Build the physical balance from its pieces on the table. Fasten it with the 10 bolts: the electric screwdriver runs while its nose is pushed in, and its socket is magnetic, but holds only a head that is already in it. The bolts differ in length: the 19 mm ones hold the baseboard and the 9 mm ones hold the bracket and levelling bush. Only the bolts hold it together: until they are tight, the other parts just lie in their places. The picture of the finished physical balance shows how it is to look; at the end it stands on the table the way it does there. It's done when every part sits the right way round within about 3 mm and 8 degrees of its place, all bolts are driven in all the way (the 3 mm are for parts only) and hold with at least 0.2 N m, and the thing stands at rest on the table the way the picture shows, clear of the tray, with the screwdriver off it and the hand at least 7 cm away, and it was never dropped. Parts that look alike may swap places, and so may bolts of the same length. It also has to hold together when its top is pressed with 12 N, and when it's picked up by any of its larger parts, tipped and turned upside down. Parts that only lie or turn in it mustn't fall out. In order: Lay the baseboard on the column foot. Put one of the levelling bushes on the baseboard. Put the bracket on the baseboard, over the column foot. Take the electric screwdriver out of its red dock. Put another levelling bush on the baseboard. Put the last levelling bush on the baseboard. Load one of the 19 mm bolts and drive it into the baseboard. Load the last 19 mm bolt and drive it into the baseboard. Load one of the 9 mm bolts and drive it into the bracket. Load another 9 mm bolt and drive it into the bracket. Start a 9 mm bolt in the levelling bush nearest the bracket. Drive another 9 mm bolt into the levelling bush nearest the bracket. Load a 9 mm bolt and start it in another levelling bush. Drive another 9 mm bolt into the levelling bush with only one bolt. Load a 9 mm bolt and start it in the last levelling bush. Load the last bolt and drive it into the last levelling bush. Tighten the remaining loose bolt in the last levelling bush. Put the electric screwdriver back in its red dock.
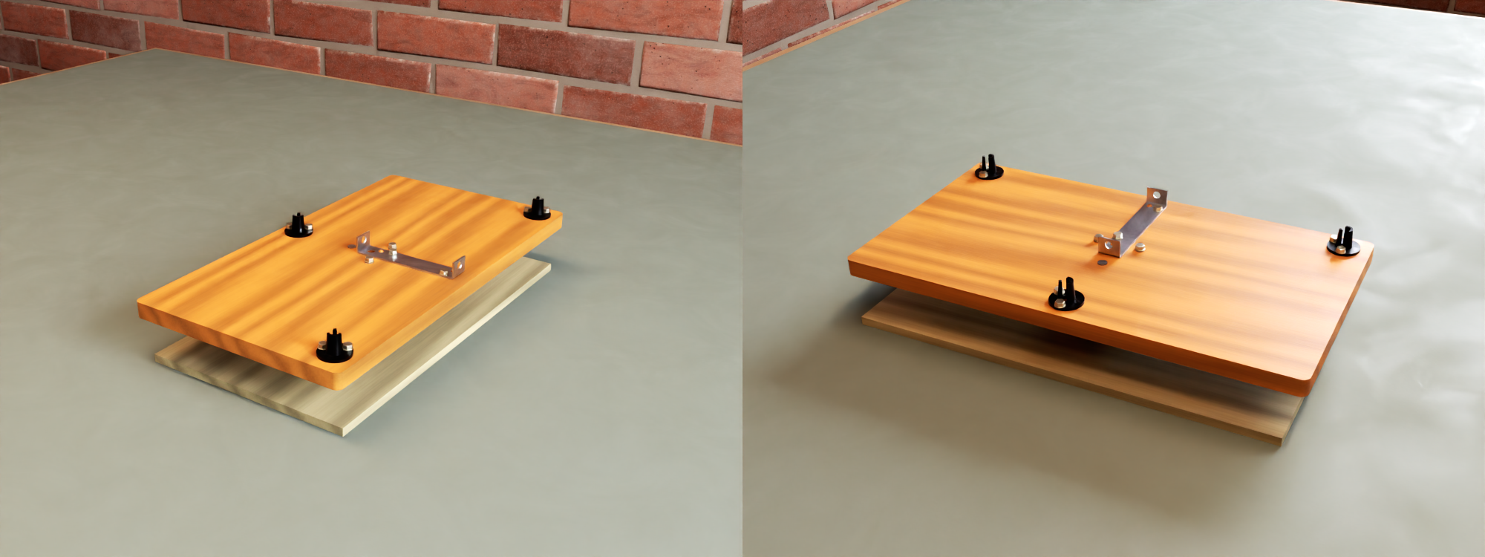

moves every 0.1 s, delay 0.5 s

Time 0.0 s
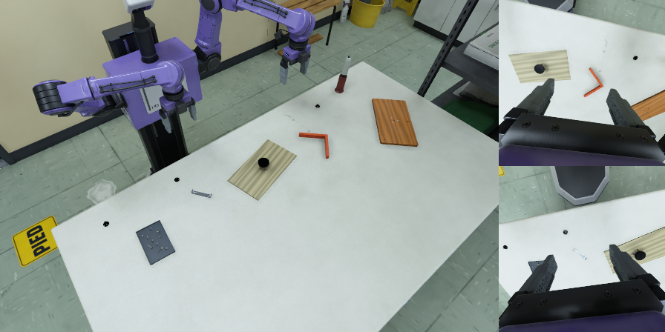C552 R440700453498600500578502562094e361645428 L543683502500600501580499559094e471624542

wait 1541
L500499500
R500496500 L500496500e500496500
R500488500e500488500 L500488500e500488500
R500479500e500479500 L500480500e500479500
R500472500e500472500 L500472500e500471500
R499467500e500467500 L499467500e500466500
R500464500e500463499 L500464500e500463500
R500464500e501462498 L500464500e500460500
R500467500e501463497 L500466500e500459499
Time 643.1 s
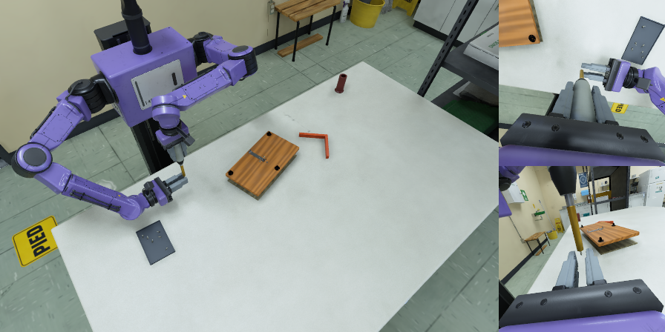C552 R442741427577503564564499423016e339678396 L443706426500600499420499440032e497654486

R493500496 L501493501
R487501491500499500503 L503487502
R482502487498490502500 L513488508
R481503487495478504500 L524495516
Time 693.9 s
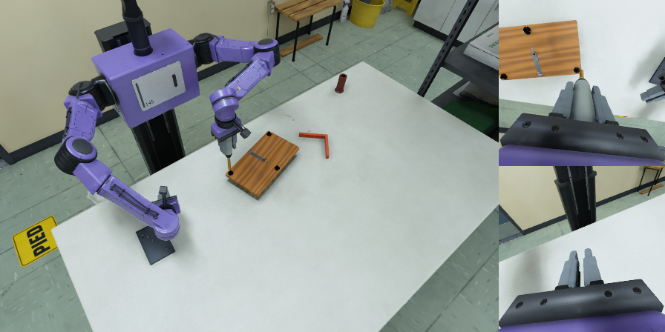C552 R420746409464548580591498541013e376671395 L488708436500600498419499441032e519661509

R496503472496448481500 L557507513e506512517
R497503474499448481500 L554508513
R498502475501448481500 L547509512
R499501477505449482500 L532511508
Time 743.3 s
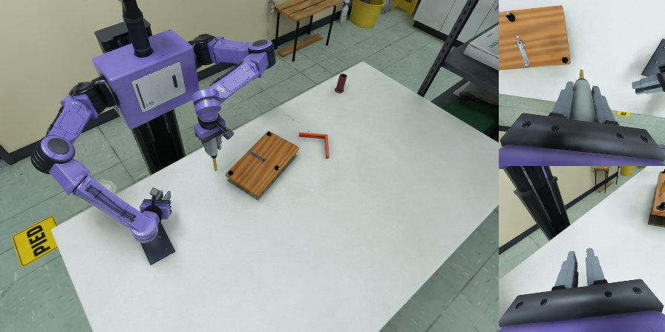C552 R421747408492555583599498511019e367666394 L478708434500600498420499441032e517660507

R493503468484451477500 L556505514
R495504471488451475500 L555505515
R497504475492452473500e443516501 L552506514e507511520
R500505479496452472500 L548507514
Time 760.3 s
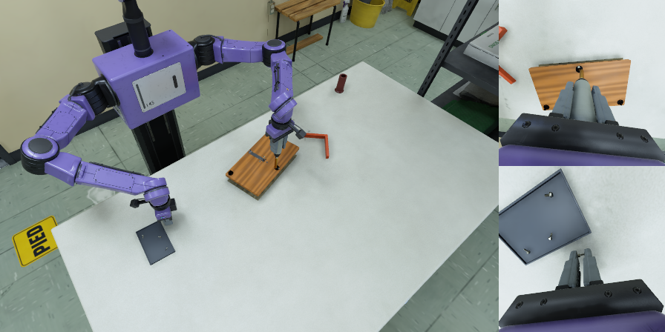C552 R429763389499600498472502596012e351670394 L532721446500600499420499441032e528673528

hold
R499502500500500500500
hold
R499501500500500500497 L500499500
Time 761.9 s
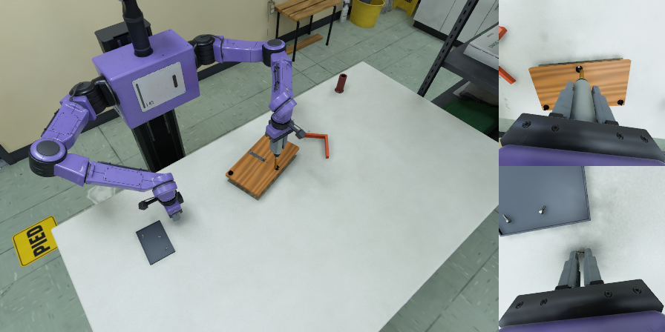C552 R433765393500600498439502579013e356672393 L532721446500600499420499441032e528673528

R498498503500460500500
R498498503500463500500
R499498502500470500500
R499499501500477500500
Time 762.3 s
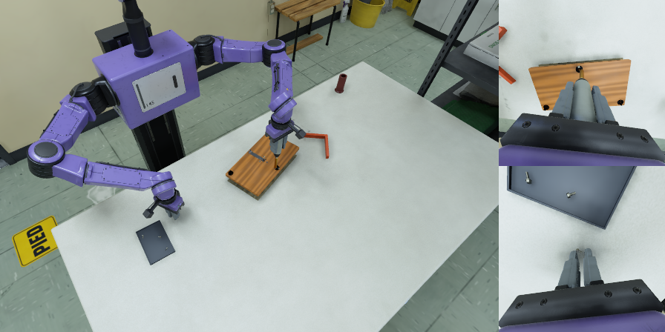C552 R432764395501600499405502530013e354673393 L532721446500600499420499441032e527673528

R499500501500487500500
hold
hold
R499499500500500500500
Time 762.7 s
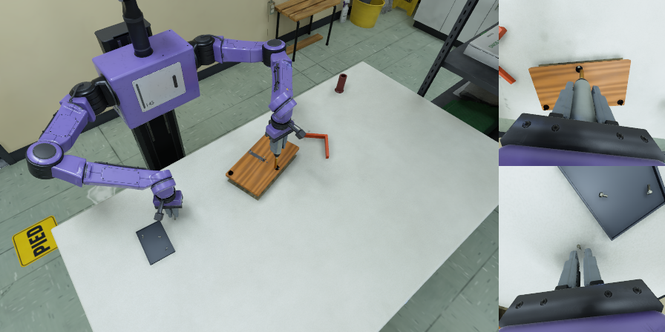C552 R431764397502600500401502488013e353674393 L532721446500600499420499441032e528673528

hold
hold
hold
hold
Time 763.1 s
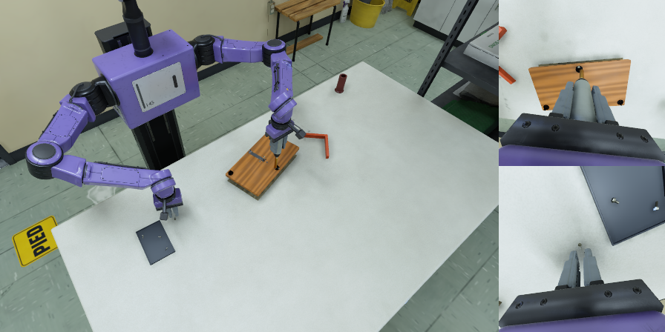C552 R431764397502600500404502472013e352675393 L532721446500600499420499441032e528673528

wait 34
R500504500500499500500e500506500
R500508500500497500500 L500500501
R500511499500497500500 L500501501
R500510499 L500501500
R500508500 L499501500
R500505501 L499501500
R500503500
hold
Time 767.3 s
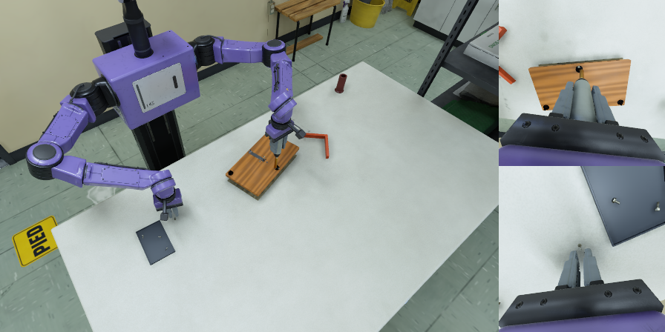C552 R431765397501600500404501471013e352676393 L532721447500600499420499441032e527674528

hold
hold
hold
hold
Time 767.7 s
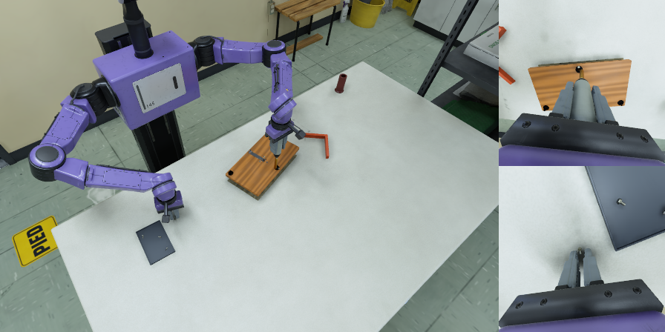C552 R431768397502600500405501469013e353677393 L532722446500600499420499441032e528674528

hold
hold
hold
hold
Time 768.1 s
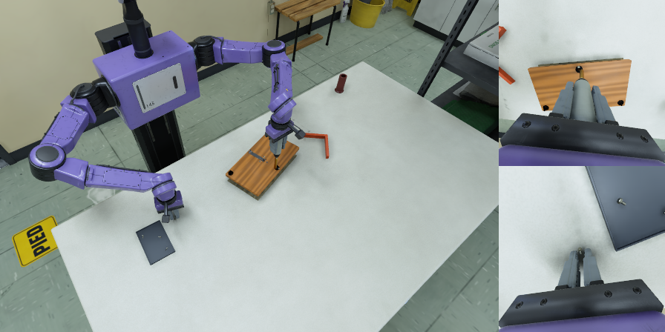C552 R431768397502600500405502469013e353677393 L531722447500600498420499441032e528674528

hold
hold
hold
hold
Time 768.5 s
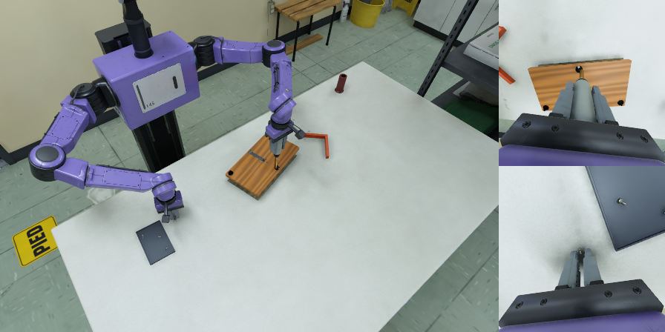C552 R431768397502600500405502469013e353677393 L531722447500600498420499441032e528674528

hold
hold
hold
hold
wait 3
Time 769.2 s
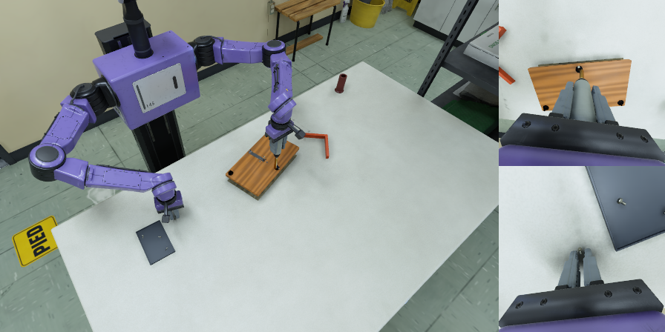C552 R431768397502600500405502469013e353677393 L531722447500600498420499441032e528674528

hold
R499501500500500500497 L500500500
L500498500
hold
R500501500500500500497
hold
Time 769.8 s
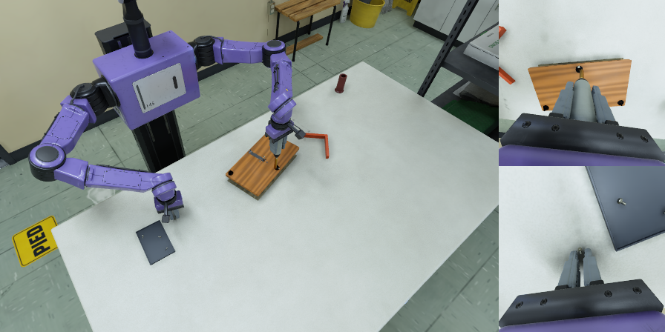C552 R431768397502600500405502469013e353677393 L531722447500600499420499441032e528674528

hold
hold
L500500500
hold
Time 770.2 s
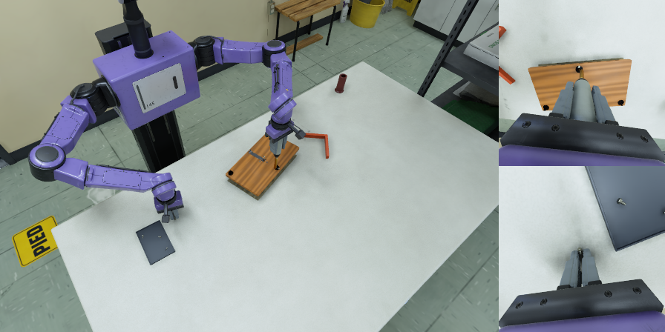C552 R431768397502600500405502469003e353677393 L532722447500600499420499441032e528674528

L500500500
hold
hold
hold
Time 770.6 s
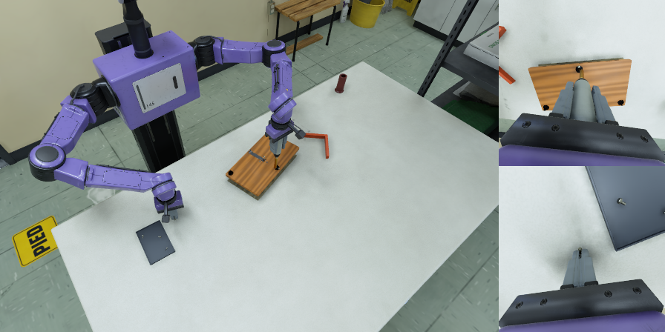C552 R431768397502600500405502469003e353677393 L532721447500600499420499441032e528674528

hold
hold
hold
hold
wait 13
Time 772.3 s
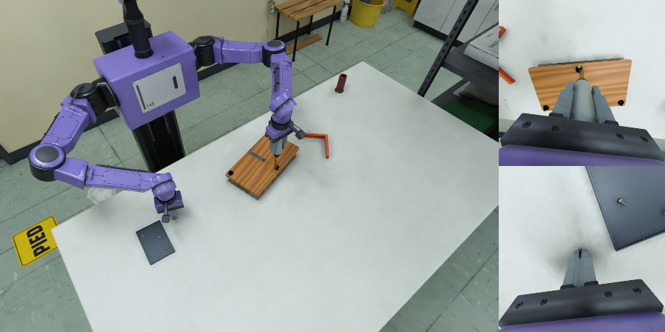C552 R431768397502600500405502469003e353677393 L532722447500600498420499441032e528674529

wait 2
R500495500 L500501500
R500486501 L500504499
R500481502497509499500 L500505499
R500482503492522499500 L500506500
R499487504488536499500e505486501
R499490504485544501500
R497492505483547503500e527482501
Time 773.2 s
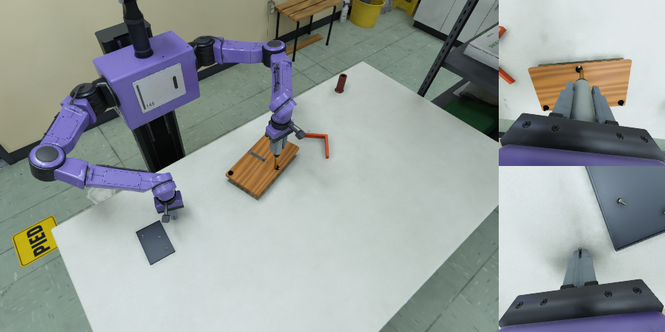C552 R431768397502600500405502469003e353677393 L532722447500600499420499441032e528674529

R496492506483548505500
R495492508484549508500
R494492509485550510500e552475510
R494491510487549513500
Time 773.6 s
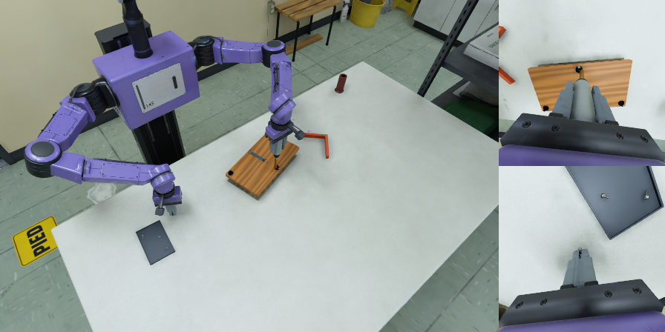C552 R431761398501599489400501499003e354671394 L531722447500600499420499441032e528674528

R493492511489549514500
R494491513491549516500e547486519 L500502499
R494491514494550517500 L500499499
R495491516497549517500
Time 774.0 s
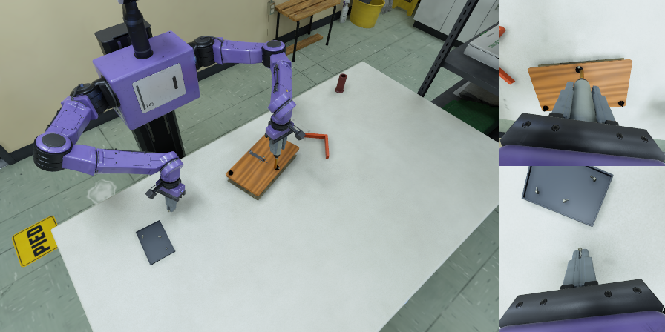C552 R429758399483595473417501556003e369662395 L531722447500600499420499441032e528674528

R496491517500549517500e528502512 L500500499
R498491519502549518500 L500500500
R499491520505549517500e513512502
R502491520508549516500
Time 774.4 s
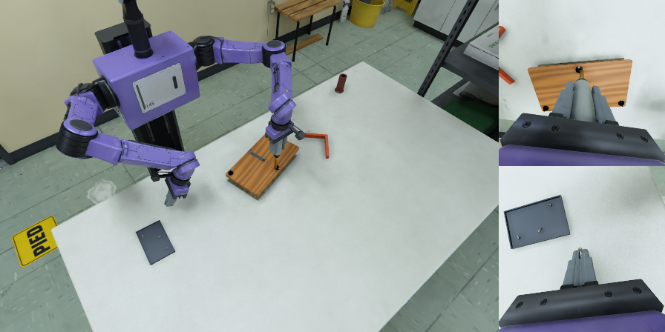C552 R425755403451585481465501594003e387657402 L532722447500600499420499441032e527674528

R504491519510549514500
R506492518512549513500e485515488
R508492517514549511500
R510492517516550509500
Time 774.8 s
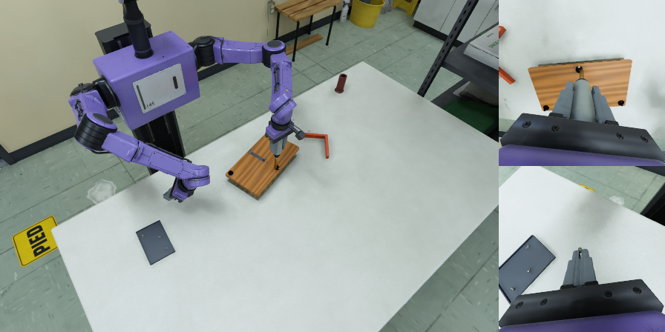C552 R422752410432572518526500597003e395658405 L532722447500600499420499441032e527674528

R513491515517550506500
R515492513518549504500
R517492511518549501500
R518493508518550498500
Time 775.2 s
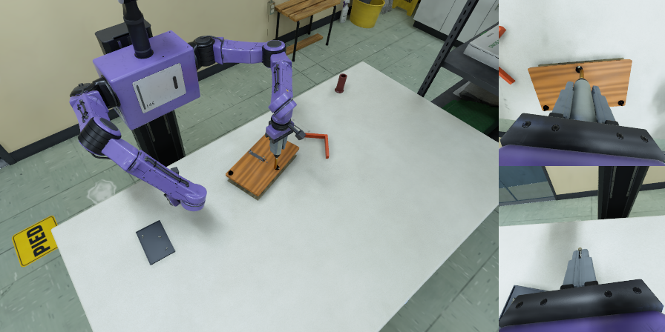C552 R424748418447555564577500564003e391663402 L532722447500600499420499441032e527674528

R519493505518550495500
R519494503516548493500
R518495501514545492500
R514496500510537492500
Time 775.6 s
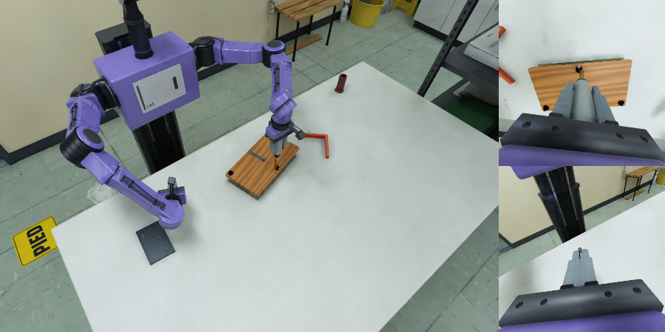C552 R428745424487538591599499515003e380665397 L532722447500600499420499441032e527674528

R510497500507528493500
R505498500503517495500
R502499500501509498500
hold
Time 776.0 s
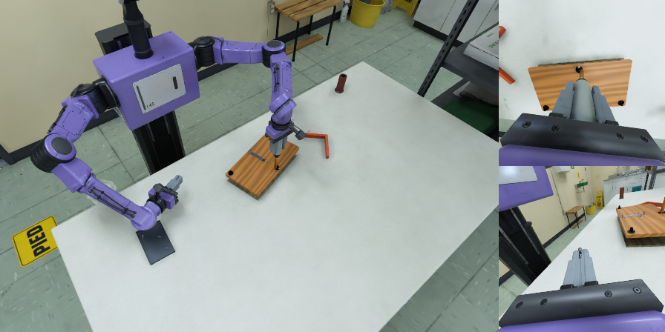C552 R437742427545516588589499455003e359668394 L532722447500600499420499441032e527674528

hold
hold
hold
hold
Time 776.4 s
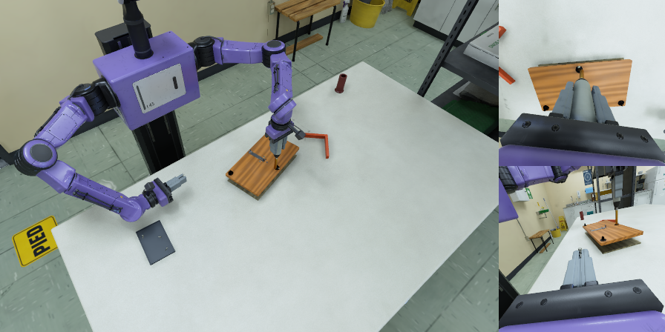C552 R442741427575503566566499425003e345674395 L532722447500600499420499441032e527674528

hold
hold
hold
hold
hold
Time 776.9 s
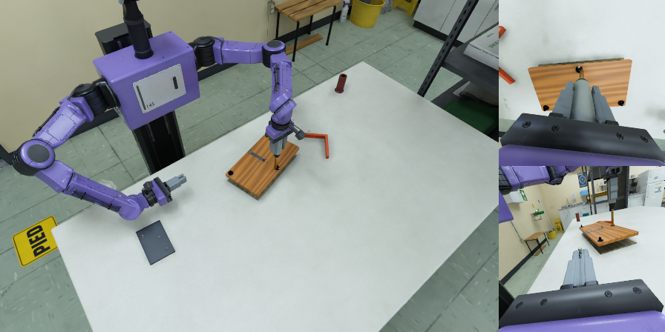C552 R442740427577503564564499423003e343674395 L532722447500600499420499441032e527674528

L500502499
L500504500
L500505500
hold
R501500500 L501504500
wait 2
L501504500
hold
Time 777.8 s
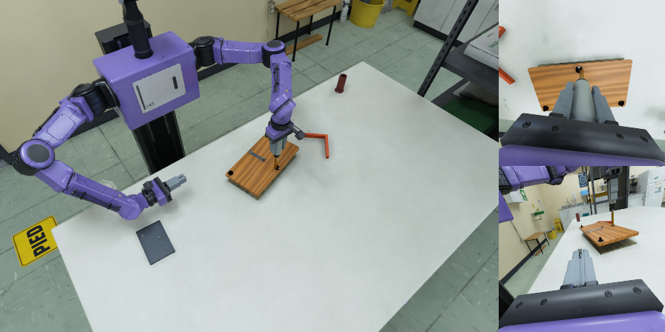C552 R442740427577503564564499423003e343674395 L531722447500600499420499441032e527674528

L500504500
hold
hold
hold
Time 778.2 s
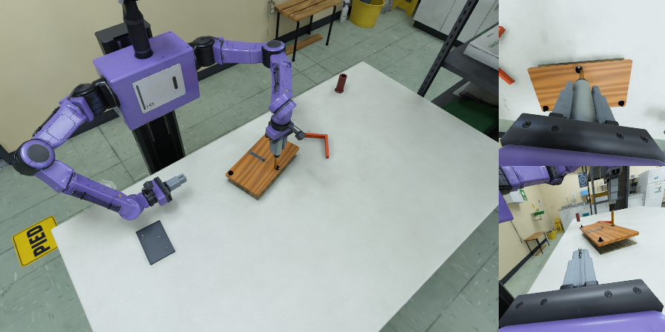C552 R442740427577503564564499423003e343674395 L532723447500600499420499441032e528674528

hold
R500500500
L500504500
hold
